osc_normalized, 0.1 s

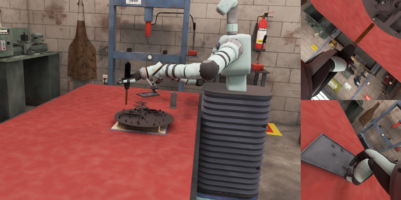R 528 -232 19, -1 0 -100, 47 -88 0, 3, tips 15 28 90, 15 51 92, 5 36 62. L 605 450 216, 63 76 -16, -72 65 24, 0, tips 15 -58 96, 17 -62 106, 4 -31 101. Base. Camera 215 1853 501, 16 -96 -25, -98 -17 5

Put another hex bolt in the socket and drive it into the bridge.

[0.000, 0.000, 0.000, 0.000, 0.000, 0.000, 0.94, 0.000, 0.000, 0.000, 0.000, 0.000, 0.000, 0.000, 0.000, 0.000, 0.020, -0.015, -0.039, 0.000, 0.000, 0.000, 1.00, 0.000, 0.000, 0.000, 0.000, 0.000, 0.000, 0.000, 0.000, 0.000, 0.000, 0.000, 0.000]
